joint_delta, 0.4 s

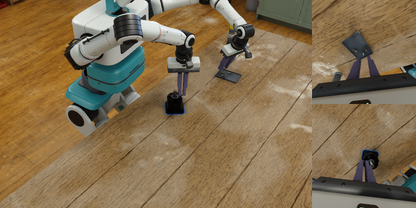R joints 128 7 -122 103 -54 60 134, 384 -7 90, 0 0 -100, -85 -52 0, 8. L joints 104 41 -116 80 -73 99 7, 453 329 48, -34 18 -92, -46 -89 0, 26. Torso joints 238. Base. Camera 850 -1059 982, -38 67 -64, 87 49 0

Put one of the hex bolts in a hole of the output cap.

R500500501500500501500492 L506501502500503507500500 T494 B500500500
